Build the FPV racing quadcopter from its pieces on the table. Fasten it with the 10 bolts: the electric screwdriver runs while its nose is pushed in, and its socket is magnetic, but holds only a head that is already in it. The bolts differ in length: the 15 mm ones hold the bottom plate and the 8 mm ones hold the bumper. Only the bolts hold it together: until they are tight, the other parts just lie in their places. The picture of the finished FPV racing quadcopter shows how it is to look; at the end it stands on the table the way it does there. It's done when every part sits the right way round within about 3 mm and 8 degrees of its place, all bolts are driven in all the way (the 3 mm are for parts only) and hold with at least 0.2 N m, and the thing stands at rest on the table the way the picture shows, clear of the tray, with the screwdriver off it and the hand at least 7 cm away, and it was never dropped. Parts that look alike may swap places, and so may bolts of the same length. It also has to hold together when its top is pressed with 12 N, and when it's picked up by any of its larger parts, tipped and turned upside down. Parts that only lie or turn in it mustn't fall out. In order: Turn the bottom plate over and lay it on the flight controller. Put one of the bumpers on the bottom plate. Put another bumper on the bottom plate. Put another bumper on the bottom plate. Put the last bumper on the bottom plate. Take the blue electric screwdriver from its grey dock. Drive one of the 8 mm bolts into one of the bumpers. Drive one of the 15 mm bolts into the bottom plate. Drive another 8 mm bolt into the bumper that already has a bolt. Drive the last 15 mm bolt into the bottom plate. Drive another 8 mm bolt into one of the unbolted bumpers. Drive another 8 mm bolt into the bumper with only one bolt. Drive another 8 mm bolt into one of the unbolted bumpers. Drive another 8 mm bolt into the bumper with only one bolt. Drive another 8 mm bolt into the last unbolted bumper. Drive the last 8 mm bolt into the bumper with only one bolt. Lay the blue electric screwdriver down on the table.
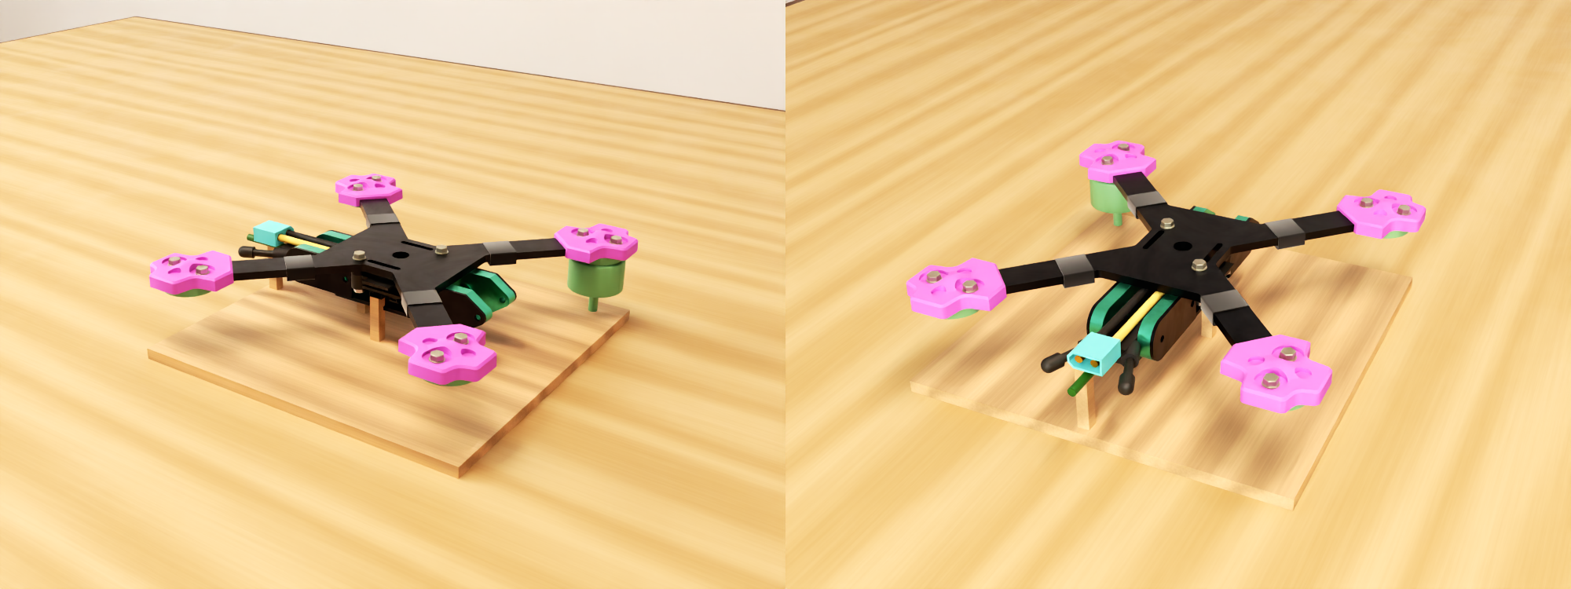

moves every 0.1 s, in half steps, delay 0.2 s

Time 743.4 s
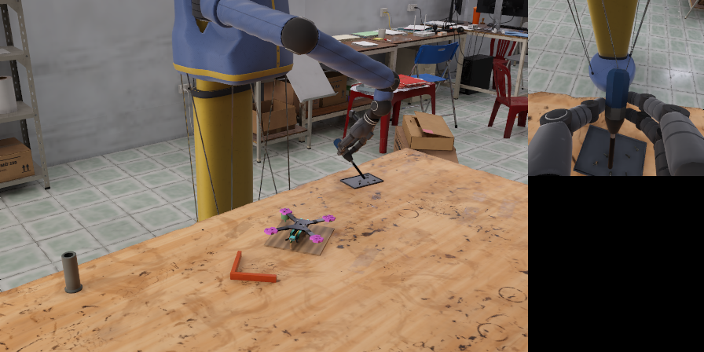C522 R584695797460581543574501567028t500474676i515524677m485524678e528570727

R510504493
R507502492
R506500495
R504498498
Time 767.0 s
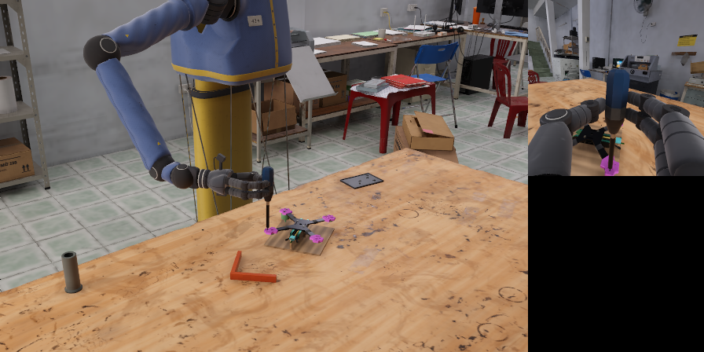C522 R500671653597502478478498403028t500474676i515524678m485524678e368583726

R501498502
R502498504
R502498504
hold
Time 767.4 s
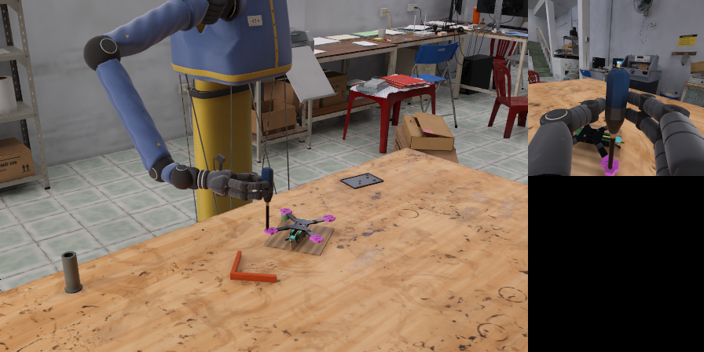C522 R500672653597502478478498403028t500474676i515524678m485524678e368584726

hold
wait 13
R500500504
R500506504
R499508503
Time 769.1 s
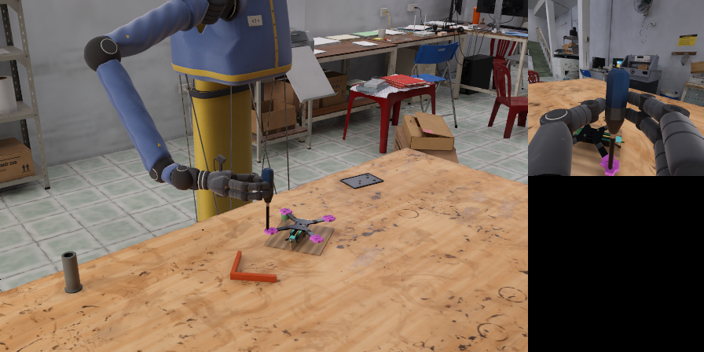C522 R500673654597502478478498403028t500474676i515524678m485524678e369584726

R499512503
R502508504
R502504504
hold
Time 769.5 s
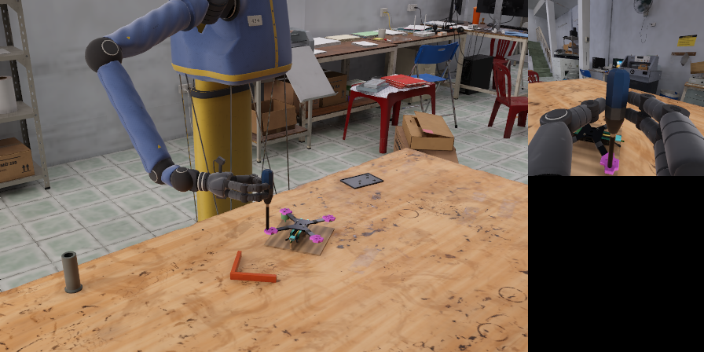C522 R500674653597501478478497403028t500474676i515524678m485524678e370585726

hold
R500504504
hold
hold
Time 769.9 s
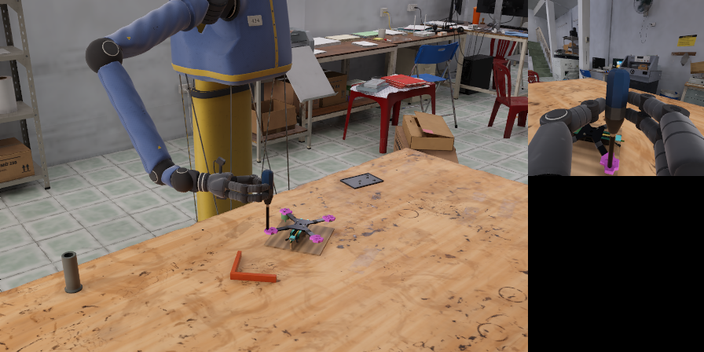C522 R500674653597501478478498403028t500474676i515524678m485524678e370586726

hold
hold
R500506504
hold
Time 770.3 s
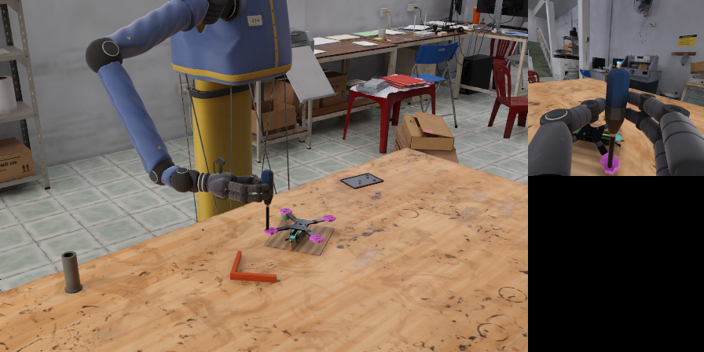C522 R500674653597501478478498403028t500474676i515524678m485524678e370586726

R503504505
hold
R500504504
hold
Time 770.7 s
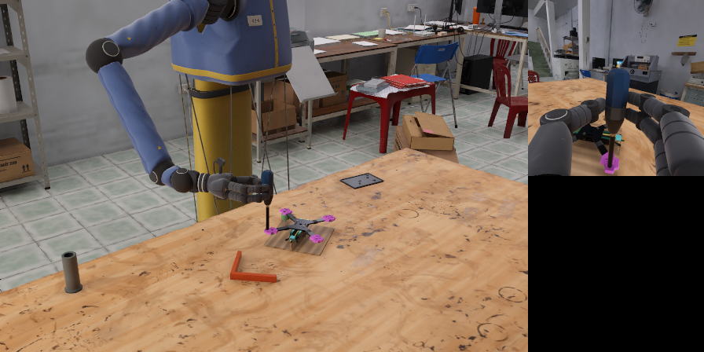C522 R500674653597501478478498403028t500474676i515524678m485524678e370586726

hold
hold
hold
R500506504
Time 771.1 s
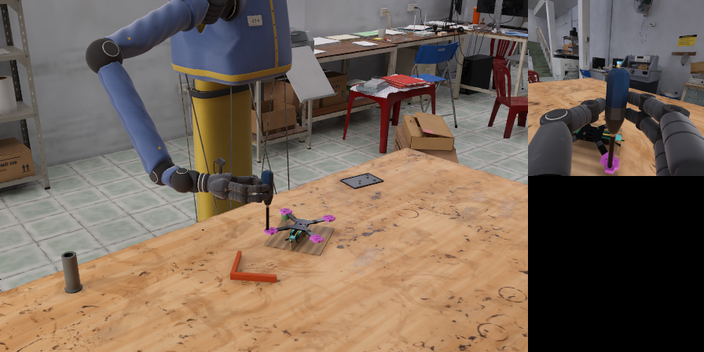C522 R500674653597501478478497403028t500474676i515524678m485524678e370586726

hold
hold
hold
hold
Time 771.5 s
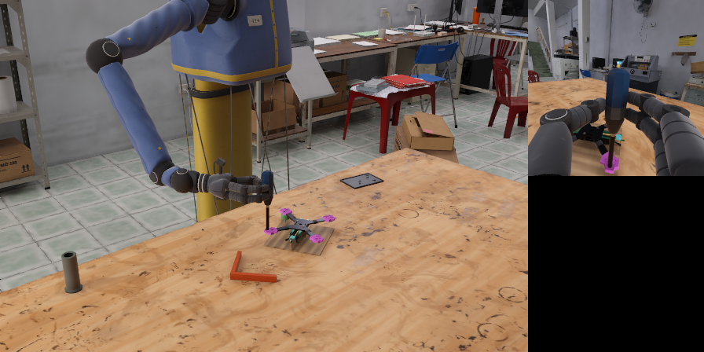C522 R500675653597501478478497403028t500474676i515524678m485524678e370586726

hold
hold
hold
R502506504i500479492m500480492
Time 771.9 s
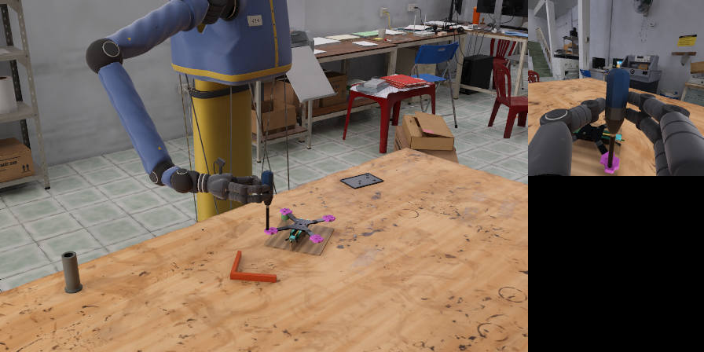C522 R500675653597501478478498403028t500475676i515525678m485524678e370586726

hold
R500504504m500481493
hold
hold
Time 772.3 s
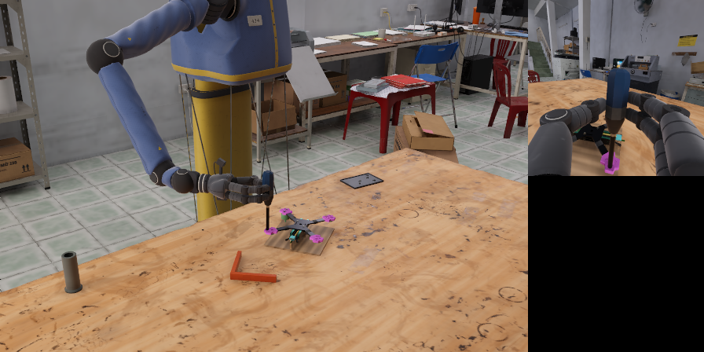C522 R500675653598501478478497402028t500475676i515525678m485524678e370586726

hold
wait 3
R504502503502500504500
R510496502502500508500
R520492499503500516500
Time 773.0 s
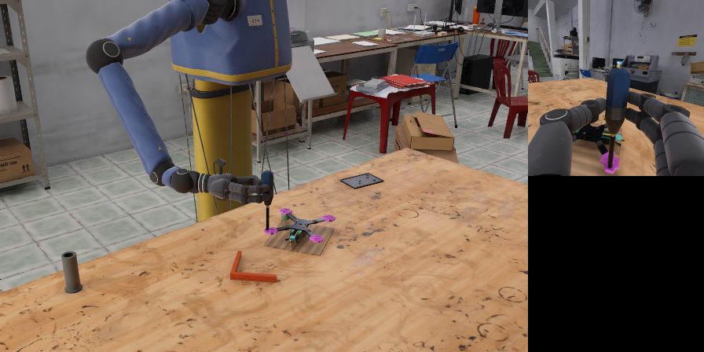C522 R500675653597502478478498403028t500475676i515525678m485524678e370586726

R532490498506500526500
R540492496509500533500
R545496496508500536500
R546500494507500539500
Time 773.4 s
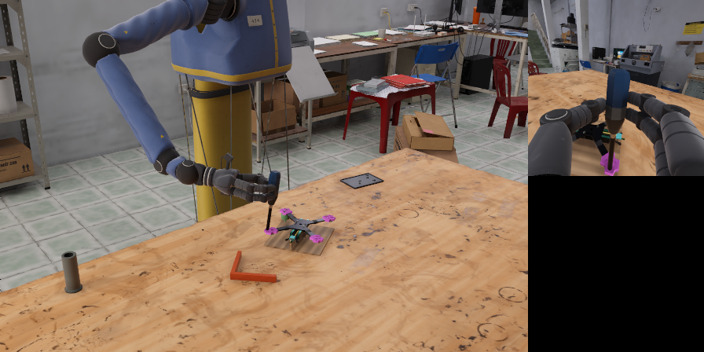C522 R507674652596518478478498402028t500475676i515525678m485524678e367578726

R544500494509500538500
R539496497508500531500
R531490496505500524500
R525476497502498514500
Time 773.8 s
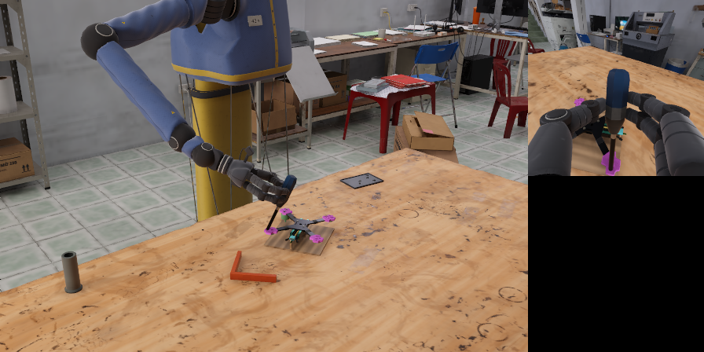C522 R516676650587545480478498402028t500475676i515525678m485524678e368572724

R519464498
R513466500501500502500
R507476501
hold
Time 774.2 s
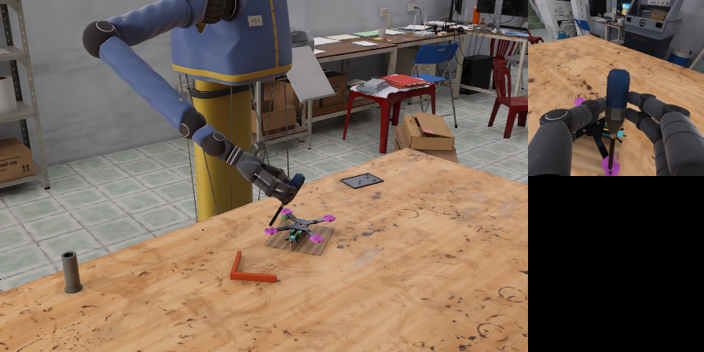C522 R520671649585549481479499402028t500474676i515525678m485524678e370570723

hold
hold
hold
hold
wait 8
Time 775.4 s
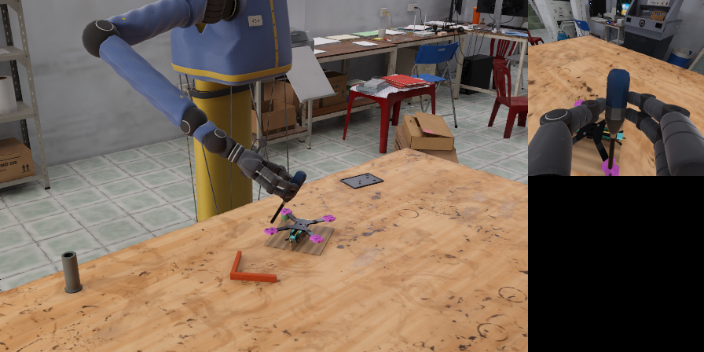C522 R520670649585549481479499402028t500474676i515525678m485524678e370570723

hold
hold
hold
hold
hold
hold
hold
hold
hold
hold
hold
hold
hold
hold
hold
hold
hold
hold
hold
hold
hold
hold
hold
hold
hold
hold
hold
hold
hold
hold
hold
hold
hold
hold
hold
hold
hold
Rt500522492
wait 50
R502488504
R503478507
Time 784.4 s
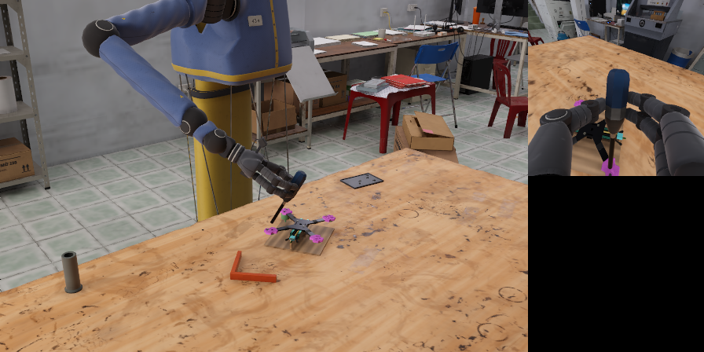C522 R520670649585549481479499402028t500474676i515525678m485524678e370570723

R510470522
R519472540
R530482559500500504500
R541492576501500506500
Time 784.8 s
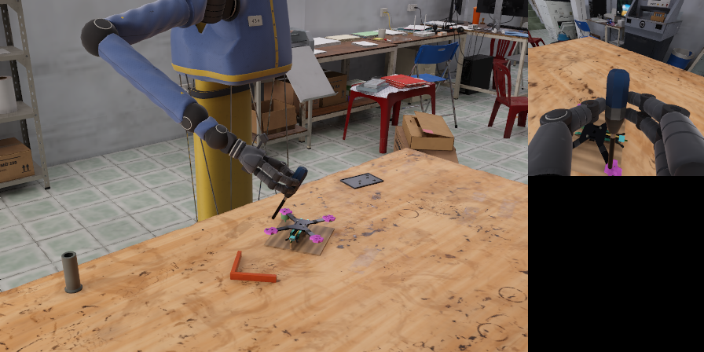C522 R522666653585549481479499402028t500474676i515525678m485524678e368569724

R549496587502500508500
R551500593503500510500
R551500593503500512500e524502486
R551500593503500512500t500523491
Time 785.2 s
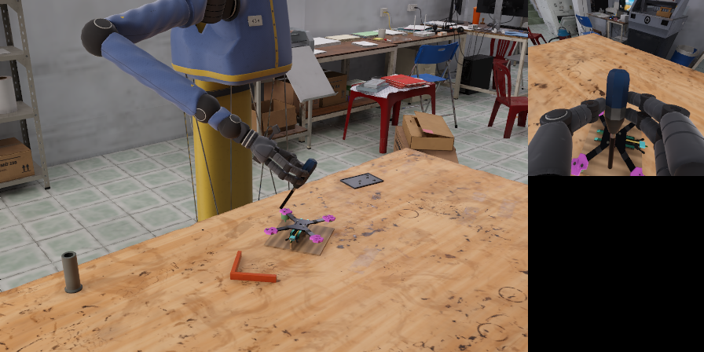C522 R533667672582555481478498402028t500474676i515525677m485524678e370570723

R551498591503494510500
R551502593503484510500
R552500590503476510500e543506475
R554500589501470511500
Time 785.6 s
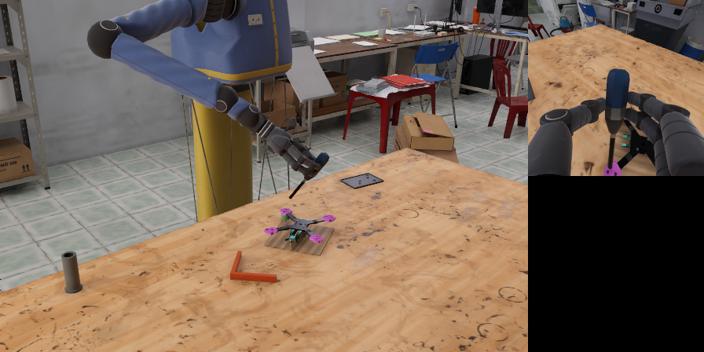C522 R544668691578561487485499401028t500474676i515525677m485524678e376571719

R553496592501468511500
R552494595501468511500
R549502592501470511500e565504473
R551504591499470512500
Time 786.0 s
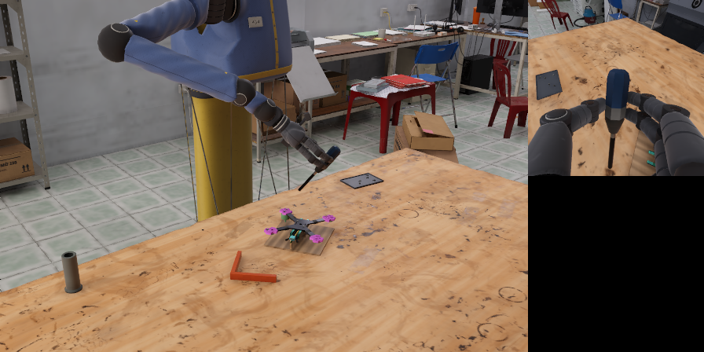C522 R553669708575566502504499400028t500474676i515525677m485524678e387573713

R551504591499470512500
R552504595499470512500e582506472
R554500594498470510500
R553498592496470511500
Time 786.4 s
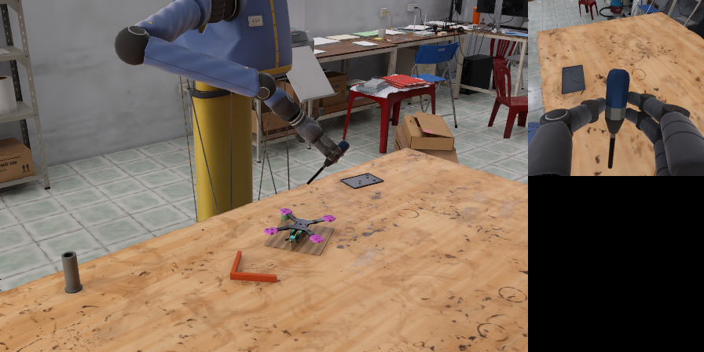C522 R566671730566573519528499404028t500474676i515525677m485524678e403574707

R551498593496470511500e600498476
R551496593496470511500
R549500592494470512500
R550502589494470510500e610498489
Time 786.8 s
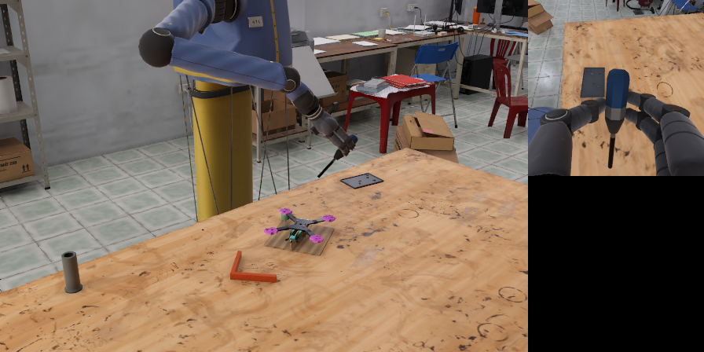C522 R575672747557577529546499411028t500474676i515525677m485524678e423574702

R550508589495470507500
R550508589496470506500e608502499
R551508591497470504500
R551504593498470501500e604506508
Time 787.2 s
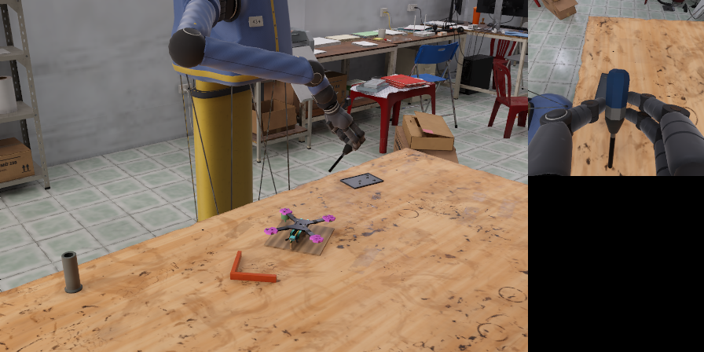C522 R587674768544581538567500425028t500474676i515525677m485524678e447574701

R550506596500470500500
R551504591500470500500e604506517
R550506594500470500500
R550508594500470500500e608506526
